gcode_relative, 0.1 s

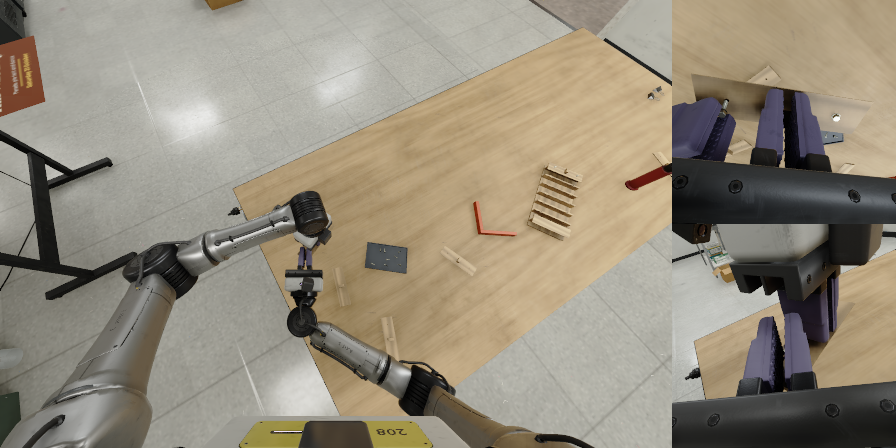R 383 82 976, 100 0 5, 0 -100 -1, 6. L 429 58 962, -1 -1 -100, 82 -58 0, 7. Base. Head 0 69. Camera 216 0 1612, 37 0 -93, 0 -100 0

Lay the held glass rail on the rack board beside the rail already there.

T1 G91 G1 X-0.1 Y0.1 Z-1.2
T2 G91 G1 X0.0 Y0.0 Z0.0 A0.0 B0.0 C0.0 S0.0
